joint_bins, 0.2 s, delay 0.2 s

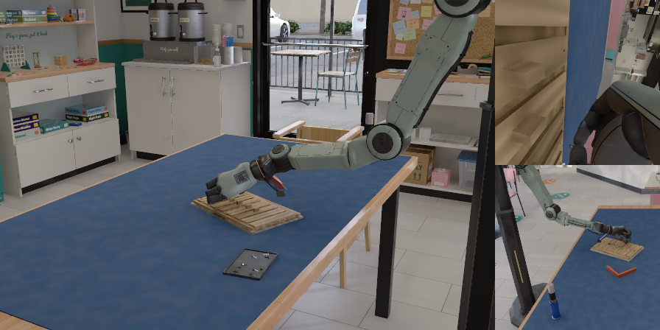R joints 40 17 62 60 -35 -140, 664 -364 41, 56 -63 -54, 75 66 0, 0, tips 22 46 128, 25 66 130, 8 53 85, -13 49 75. Torso joints 705. Base. Camera 757 1294 637, -12 -95 -28, -99 12 -1

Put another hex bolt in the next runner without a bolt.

128 129 127 129 128 127 0 128 128 128 128 128 128 128 128 128 128 128 128 128 128 128 128
